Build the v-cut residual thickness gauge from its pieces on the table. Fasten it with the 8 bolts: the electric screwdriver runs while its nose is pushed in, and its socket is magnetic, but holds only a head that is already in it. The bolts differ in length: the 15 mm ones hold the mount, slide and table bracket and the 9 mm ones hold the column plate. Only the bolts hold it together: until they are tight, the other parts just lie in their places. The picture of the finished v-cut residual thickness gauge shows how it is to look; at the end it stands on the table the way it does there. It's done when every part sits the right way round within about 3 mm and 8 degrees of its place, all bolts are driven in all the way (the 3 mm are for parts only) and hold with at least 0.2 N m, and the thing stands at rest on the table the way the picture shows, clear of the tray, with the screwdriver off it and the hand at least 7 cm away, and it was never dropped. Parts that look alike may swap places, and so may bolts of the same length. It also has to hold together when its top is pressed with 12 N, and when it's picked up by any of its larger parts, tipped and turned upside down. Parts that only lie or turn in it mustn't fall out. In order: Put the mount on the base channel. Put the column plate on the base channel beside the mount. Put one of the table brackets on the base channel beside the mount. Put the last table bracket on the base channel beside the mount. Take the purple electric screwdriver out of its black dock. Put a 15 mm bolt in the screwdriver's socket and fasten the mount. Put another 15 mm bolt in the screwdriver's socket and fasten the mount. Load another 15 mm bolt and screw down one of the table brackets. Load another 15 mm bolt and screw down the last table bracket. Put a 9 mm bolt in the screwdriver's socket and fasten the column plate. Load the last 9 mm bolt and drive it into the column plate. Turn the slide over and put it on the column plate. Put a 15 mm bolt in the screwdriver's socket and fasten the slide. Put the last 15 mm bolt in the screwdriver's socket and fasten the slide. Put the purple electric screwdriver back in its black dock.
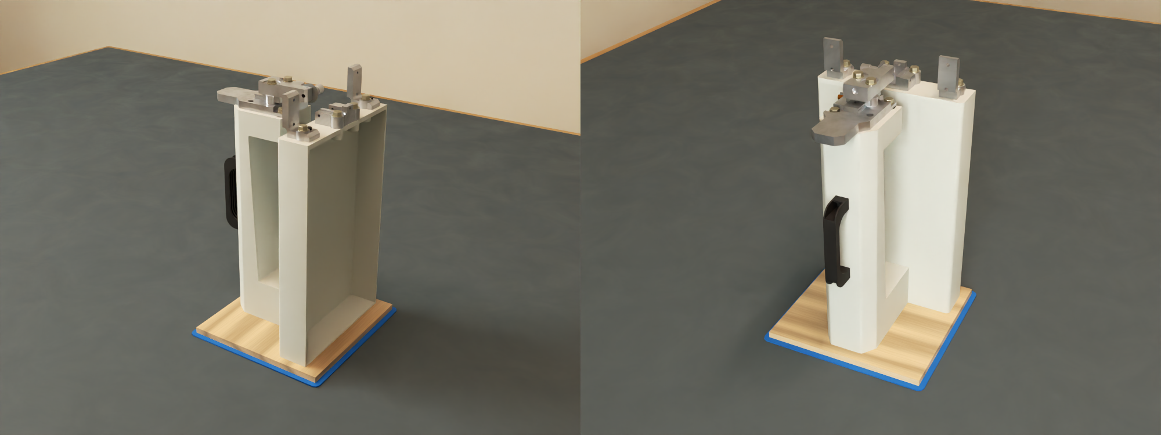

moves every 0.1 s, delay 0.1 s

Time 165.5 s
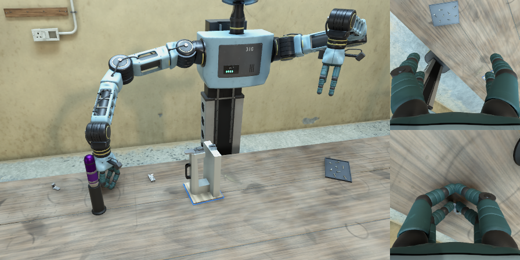C526 R420670478502600502444502417000t519496629i519505630m481507630r481492630e428580545 L618583506500600501455501411112t519566631i519434631m481434631r481566631e661549566

R500494501
R501492501
R501491501
R501492500
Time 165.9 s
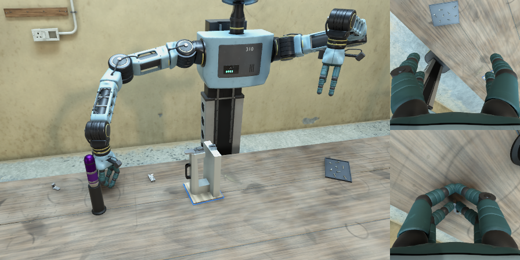C526 R420668478502600501444502417000t519496629i519505630m481507630r481492630e427579545 L618583506500600501455501411112t519566631i519434631m481434631r481566631e661549566

hold
R501498501
hold
hold
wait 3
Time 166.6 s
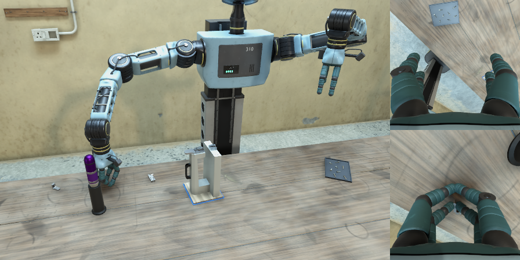C526 R420667478502600502444502417000t519496629i519505630m481507630r481492630e427578546 L618583506500600501455501411112t519566631i519434631m481434631r481566631e661549566

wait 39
R501498501501497501500
R501498501501493503500
R501497500502486506500
R501497501503479508500
R502496501506472510500
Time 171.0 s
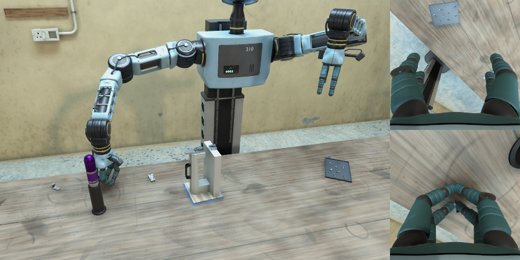C526 R420667478499600503450502414000t519496629i519505630m481507630r481492630e427578545 L618583506500600501455501411112t519566631i519434631m481434631r481566631e661549566

R502496501508467512500
R503496500509464513500
R502496500511463513500
R502496501513463513500
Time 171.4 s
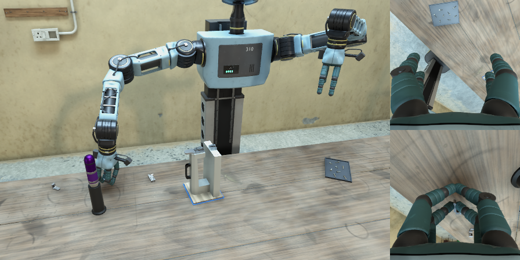C526 R420666478484598508484505401000t519496629i519505630m481507630r481492630e428579544 L618583506500600501455501411112t519566631i519434631m481434631r481566631e661549566

R502496501514464512500
R502496501516465512500
R502497501518466511500
R502497501520466511500
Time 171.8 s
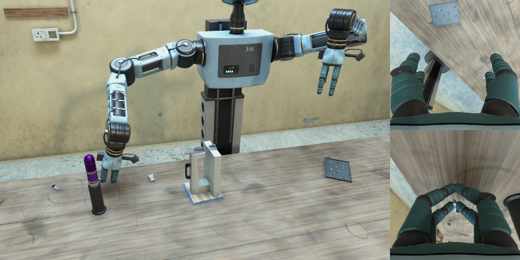C526 R420664478463592512530524408000t519496629i519505630m481507630r481492630e431582540 L618583506500600501455501411112t519566631i519434631m481434631r481566631e661549566

R502497501521467510500
R501496501522468510500
R501496501523469510500e510505485
R501496501525470510500
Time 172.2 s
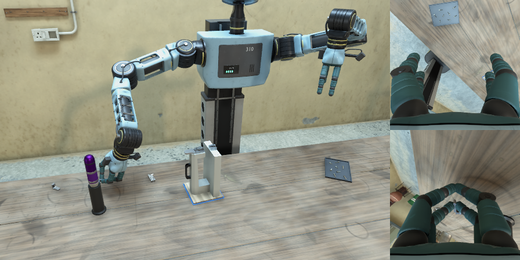C526 R419663478447583516557550435000t519496629i519505630m481507630r481492630e434584536 L618583506500600501455501411112t519566631i519434631m481434631r481566631e661549566

R500496502526471509500
R501497502528472509500
R500497502529473508500
R500498502531475508500
